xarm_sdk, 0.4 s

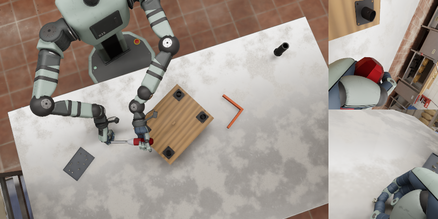R 525 -284 -1, 38 26 -89, 55 -83 0, 0, tips 15 34 90, 16 44 92, 5 37 56, -8 35 49. L 686 -163 264, 77 -49 41, -46 2 89, 0, tips 30 -54 86, 16 -29 61, 5 -28 60, -7 -25 56. Base. Camera 725 -89 1418, -13 8 -99, 55 83 0
right.set_servo_cartesian([524.8, -284.5, -0.9, -179.8, -27.3, 33.5])
right.set_gripper_position(0)
right.move_thumb(14.5, 33.5, 90.4)
right.move_index(15.7, 44.1, 92.1)
right.move_middle(5.4, 37.4, 55.9)
right.move_ring(-8.3, 35.2, 49.2)
left.set_servo_cartesian([685.7, -163.0, 263.8, 65.5, -12.0, 63.0])
left.set_gripper_position(0)
left.move_thumb(30.2, -54.0, 85.8)
left.move_index(16.4, -28.7, 61.0)
left.move_middle(4.9, -27.8, 60.3)
left.move_ring(-7.3, -24.9, 56.2)
base.move(0.0, 0.0, 0.0)

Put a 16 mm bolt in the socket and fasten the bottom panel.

right.set_servo_cartesian([526.9, -284.6, 27.9, -179.4, -28.1, 34.1])
right.move_thumb(15.7, 36.6, 88.3)
right.move_index(16.2, 41.2, 90.6)
right.move_ring(-8.3, 35.2, 49.1)
left.set_servo_cartesian([685.0, -165.1, 262.7, 66.0, -12.2, 63.7])
left.move_thumb(28.3, -63.7, 79.4)
left.move_index(17.9, -37.7, 45.5)
left.move_middle(3.9, -37.8, 48.3)
left.move_ring(-8.0, -34.9, 42.1)
